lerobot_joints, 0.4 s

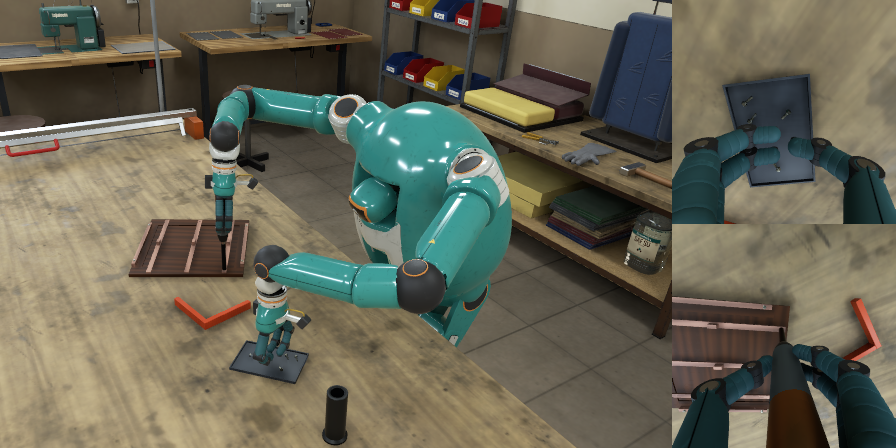R joints 74 78 -51 123 87 -87 -8, 425 -253 148, 8 3 -100, 35 93 5, 19, tips 0 -18 143, 12 17 146, -12 19 145. L joints 82 50 -71 97 -103 82 97, 485 137 29, 0 -1 -100, 84 54 -1, 7, tips 0 13 129, 12 -11 131, -12 -11 130. Torso joints 441. Base. Camera 951 1044 890, -49 -73 -47, -84 54 5
{"right_j1.pos": 74.0, "right_j2.pos": 78.5, "right_j3.pos": -51.5, "right_j4.pos": 122.6, "right_j5.pos": 86.5, "right_j6.pos": -87.4, "right_j7.pos": -8.0, "right_grip.pos": 15, "right_thumb_x.pos": 0.0, "right_thumb_y.pos": -18.4, "right_thumb_z.pos": 143.3, "right_index_x.pos": 11.5, "right_index_y.pos": 16.9, "right_index_z.pos": 145.5, "right_middle_x.pos": -11.5, "right_middle_y.pos": 18.7, "right_middle_z.pos": 145.4, "left_j1.pos": 81.8, "left_j2.pos": 49.9, "left_j3.pos": -70.6, "left_j4.pos": 97.1, "left_j5.pos": -103.3, "left_j6.pos": 82.1, "left_j7.pos": 97.3, "left_grip.pos": 5, "left_thumb_x.pos": 0.0, "left_thumb_y.pos": 12.5, "left_thumb_z.pos": 129.4, "left_index_x.pos": 11.5, "left_index_y.pos": -11.5, "left_index_z.pos": 130.7, "left_middle_x.pos": -11.5, "left_middle_y.pos": -11.0, "left_middle_z.pos": 130.3, "t1.pos": 441.1, "forward.pos": 0.0, "left.pos": 0.0, "turn_left.pos": 0.0}

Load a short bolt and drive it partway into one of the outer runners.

{"right_j1.pos": 70.9, "right_j2.pos": 82.4, "right_j3.pos": -49.2, "right_j4.pos": 122.1, "right_j5.pos": 90.1, "right_j6.pos": -83.0, "right_j7.pos": -12.2, "right_grip.pos": 3, "right_thumb_x.pos": 0.0, "right_thumb_y.pos": 9.4, "right_thumb_z.pos": 128.7, "right_index_x.pos": 11.5, "right_index_y.pos": -6.0, "right_index_z.pos": 135.6, "right_middle_x.pos": -11.5, "right_middle_y.pos": -4.4, "right_middle_z.pos": 136.3, "left_j1.pos": 81.9, "left_j2.pos": 50.0, "left_j3.pos": -70.6, "left_j4.pos": 97.3, "left_j5.pos": -103.3, "left_j6.pos": 82.2, "left_j7.pos": 97.5, "left_grip.pos": 5, "left_thumb_x.pos": 0.0, "left_thumb_y.pos": 12.7, "left_thumb_z.pos": 129.5, "left_index_x.pos": 11.5, "left_index_y.pos": -11.2, "left_index_z.pos": 130.6, "left_middle_x.pos": -11.5, "left_middle_y.pos": -10.7, "left_middle_z.pos": 130.3, "t1.pos": 440.7, "forward.pos": 0.0, "left.pos": -0.2, "turn_left.pos": 0.0}
